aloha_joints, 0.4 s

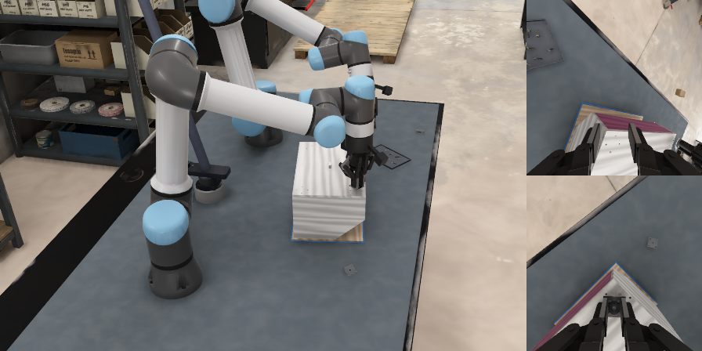R joints 20 8 103 111 90 55, 511 -117 205, 0 0 -100, -57 -82 0, 16. L joints -4 -10 129 134 62 33, 493 200 213, 26 -45 -85, 48 -71 52, 38. Camera 736 -1582 1143, -28 80 -53, 95 29 -6
[-0.065, -0.180, 2.254, 2.337, 1.080, 0.585, 0.45, 0.343, 0.141, 1.791, 1.933, 1.571, 0.952, 0.18]

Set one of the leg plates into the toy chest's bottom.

[-0.209, -0.095, 2.155, 2.182, 1.204, 0.586, 0.50, 0.343, 0.142, 1.790, 1.931, 1.572, 0.952, 0.10]
